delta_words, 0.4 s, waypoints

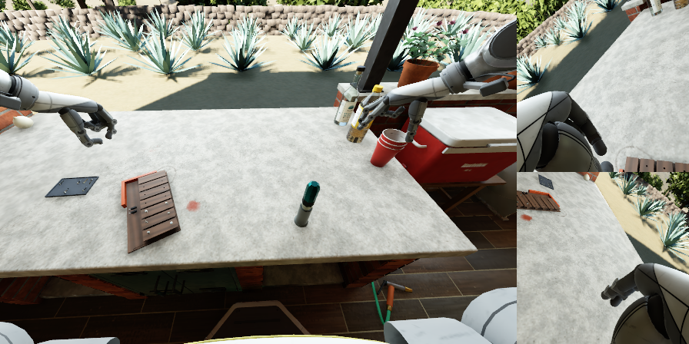R 357 270 421, 0 100 0, -79 0 61, 104, tips 9 -10 133, 26 112 135, 7 112 136, -11 43 71. L -426 281 395, 1 100 0, -41 0 -91, 1, tips 18 -38 122, 19 -64 124, 7 -47 80, -11 -43 71. Base. Camera 551, 0 72 69, 100 0 0

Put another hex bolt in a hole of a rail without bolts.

R right 0 close 1t500500501i500500500m500500500r500500499 L left 47 down 23 away 1 tipaway 1 ccw 17 tipright 1t500499500i500501500m500500500r500500499 B500500500
